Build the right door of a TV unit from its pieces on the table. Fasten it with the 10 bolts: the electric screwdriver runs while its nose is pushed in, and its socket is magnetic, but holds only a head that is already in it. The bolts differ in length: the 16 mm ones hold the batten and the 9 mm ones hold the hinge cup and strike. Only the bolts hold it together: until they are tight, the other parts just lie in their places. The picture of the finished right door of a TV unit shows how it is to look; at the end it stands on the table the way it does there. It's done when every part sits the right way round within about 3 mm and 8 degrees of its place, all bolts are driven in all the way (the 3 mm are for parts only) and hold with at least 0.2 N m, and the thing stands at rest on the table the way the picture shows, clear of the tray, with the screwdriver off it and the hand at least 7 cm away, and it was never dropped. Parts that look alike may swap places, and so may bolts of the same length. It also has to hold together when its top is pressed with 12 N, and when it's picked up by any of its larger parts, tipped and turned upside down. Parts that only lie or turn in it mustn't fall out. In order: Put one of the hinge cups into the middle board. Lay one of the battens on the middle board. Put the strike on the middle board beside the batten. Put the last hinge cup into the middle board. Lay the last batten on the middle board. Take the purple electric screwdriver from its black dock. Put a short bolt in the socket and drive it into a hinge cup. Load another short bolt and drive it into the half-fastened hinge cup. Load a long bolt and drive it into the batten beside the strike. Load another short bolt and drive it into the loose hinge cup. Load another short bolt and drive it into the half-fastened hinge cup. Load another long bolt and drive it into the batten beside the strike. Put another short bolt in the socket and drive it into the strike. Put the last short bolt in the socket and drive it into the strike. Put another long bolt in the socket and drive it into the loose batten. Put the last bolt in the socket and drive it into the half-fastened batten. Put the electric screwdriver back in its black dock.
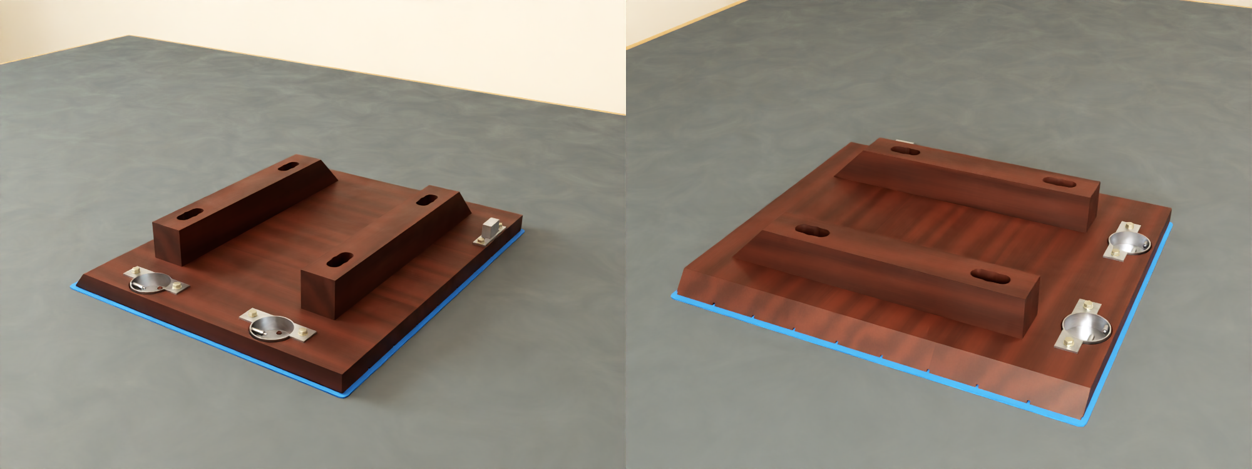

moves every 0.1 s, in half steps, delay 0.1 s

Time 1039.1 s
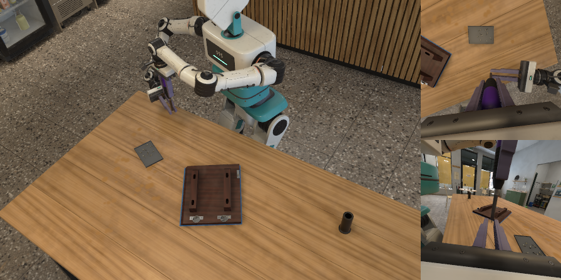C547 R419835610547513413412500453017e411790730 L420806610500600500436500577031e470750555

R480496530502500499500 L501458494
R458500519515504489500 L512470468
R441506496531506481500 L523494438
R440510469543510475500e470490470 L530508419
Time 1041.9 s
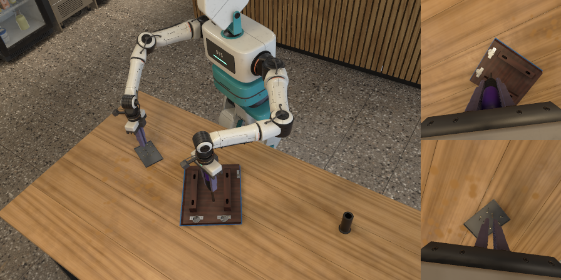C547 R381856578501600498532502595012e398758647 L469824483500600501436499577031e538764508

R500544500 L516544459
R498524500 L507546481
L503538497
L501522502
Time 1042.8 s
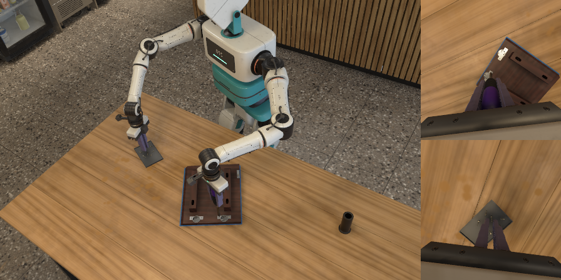C547 R381863578500600500537500593012e401763643 L473835475501600500436500577031e538768508

hold
hold
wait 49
R502504500
R501512502500502500500 L499496498
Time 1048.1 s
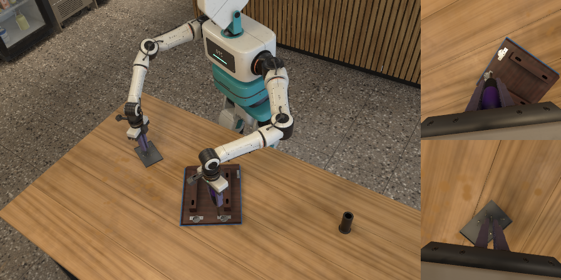C547 R381863578500600501537499593012e401763642 L473835475501600500436500577031e538768508

R501518502e497516503 L497498497
R500516500 L496500499
R500512500500502500500
Re499508504
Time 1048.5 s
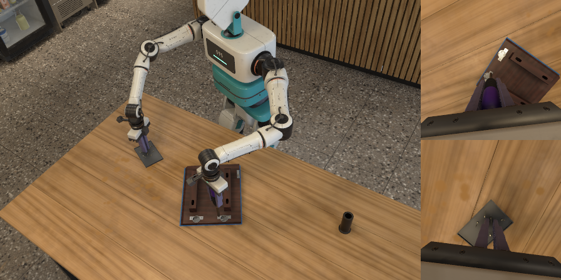C547 R381867578500600501538499592012e401766642 L472836474501600501436500577031e538769508

Le502496500
hold
R500500500500500500496 L500498500
hold
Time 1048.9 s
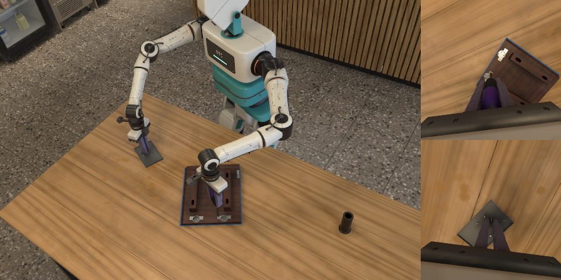C547 R381867578500600501539499592012e401767642 L472835474501600500436500577031e538768508

hold
hold
R498498500
R494500501 L500500500
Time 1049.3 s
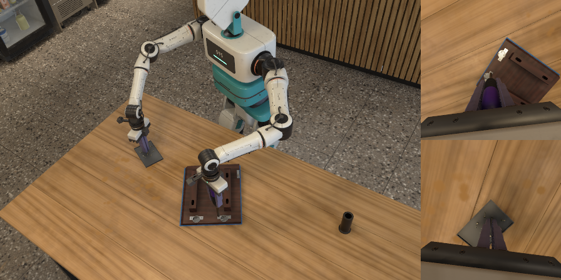C547 R381867578500600501539499592006e401767642 L472836474501600500436500577031e538768508

R493502502 L500502500
R495502503
R498502501 L500500502
R500502502 L500502502
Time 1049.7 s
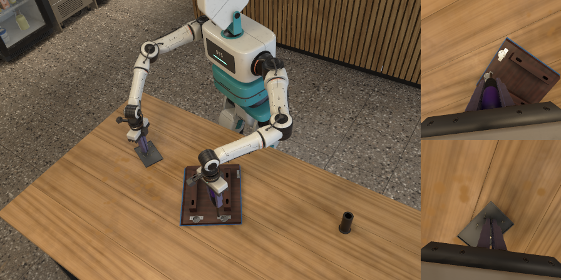C547 R380868579500600501539499592006e401768642 L472836474501600500436500577031e538769508

L500502500
L500502500
hold
hold
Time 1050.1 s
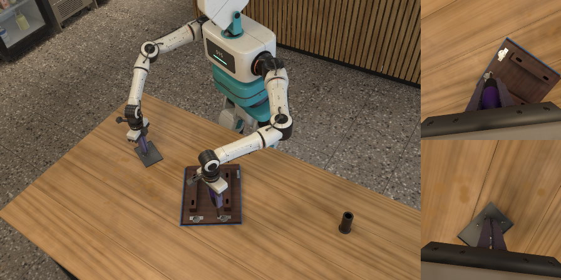C547 R380868579500600501539499592006e401768642 L472837475501600500436500577031e538769508

R500502500500500500497 L500498500
hold
hold
hold
R501502502
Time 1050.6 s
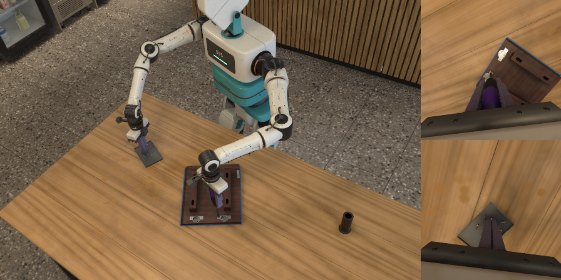C547 R380868579500600501539499592002e401768642 L472837475501600500436500577031e538769508

hold
R501502502500498500497
R500502500
R500502500
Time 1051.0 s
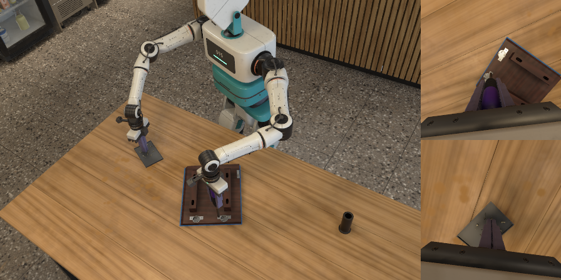C547 R380868579500600501538499592001e400767643 L472837475501600500436500577031e538769508

hold
hold
hold
hold
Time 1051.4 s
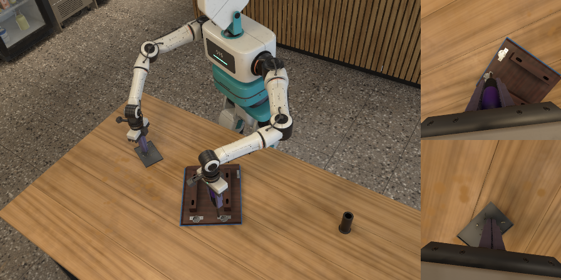C547 R380868579500600501538499592001e400768643 L472837475501600500436500577031e538769508

hold
hold
hold
hold
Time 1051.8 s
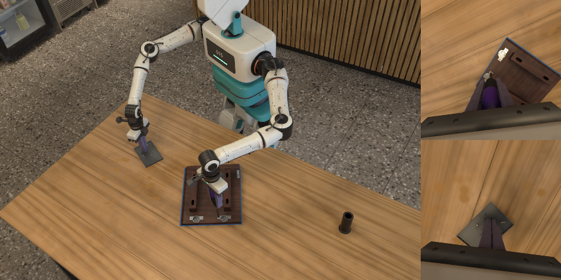C547 R380868579500600501538499592001e400768643 L472837475501600500436500577031e538769508

L500498500
hold
hold
hold
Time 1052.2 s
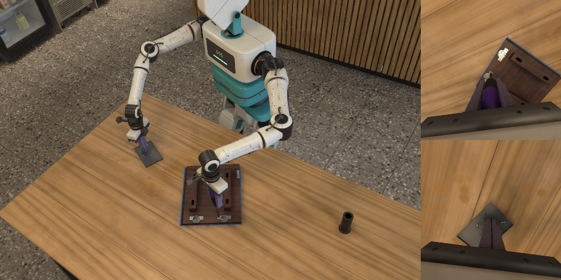C547 R380868579500600501538499592001e400768643 L472837475501600500436500577031e538769508

hold
hold
R500496500
R500476502 L500502500
R501456502496496501500 L500506500
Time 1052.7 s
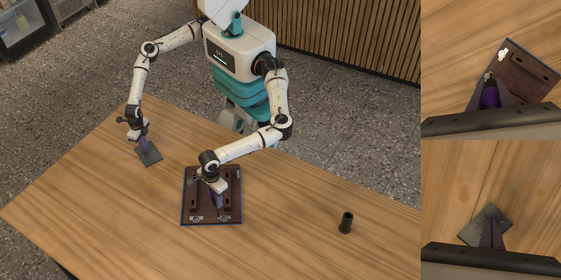C547 R380867579500600501538499592002e400767643 L472837474501600500436500577031e538769508

R512450509485482501500 L500506502
R522458520475466500500 L500508502
R529472526468456503500 L500510500
R533484526464452504500 L500512500
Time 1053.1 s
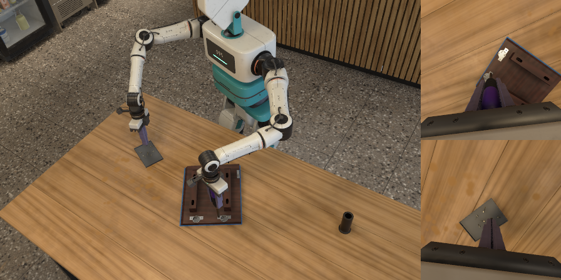C547 R383857582499599487521513597002e395758654 L472838475501600500436500577031e538769508

R535488525463452508500
R535486525464452512500
R537484527466454514500
R536484529465456516500e500532611
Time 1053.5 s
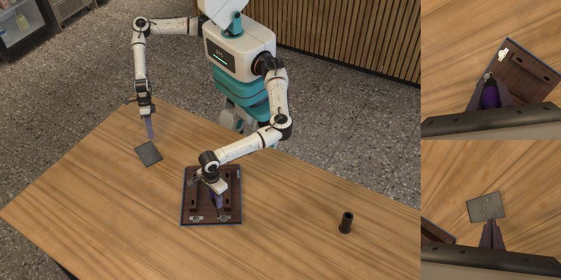C547 R390854588501592460483539590002e390755678 L472838475501600500436500577031e537769508

R534482529462458520500
R532480530461460524500 L500510500
R536480529462460528500e527538601
R536478529462462530500 Le504508501
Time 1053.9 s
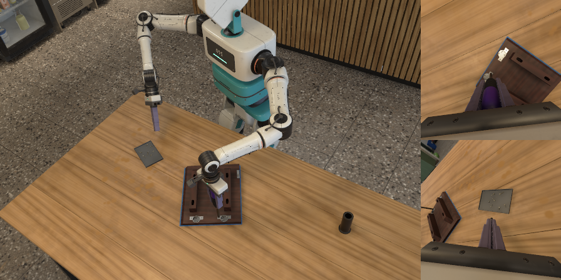C547 R398849595503577436449556565002e392761701 L472838475501600500436500577031e537769508

R534480531464466530500 L500508500
R534480531463470534500 L500510500
R534484531462472536500
R530480528462474536500 L500510500
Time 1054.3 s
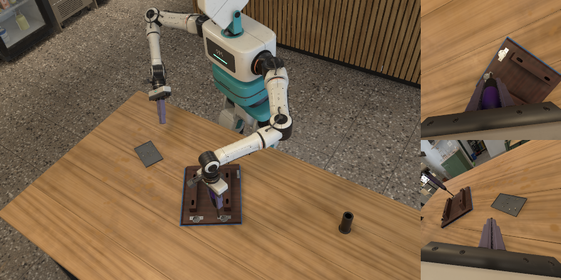C547 R405845603505557418422554533002e399769720 L472839475501600500436500577031e537769508

R529482524467478533500
R525484523470484532500e532520537 L500512500
R525484523470486532500
R526478527466486539500
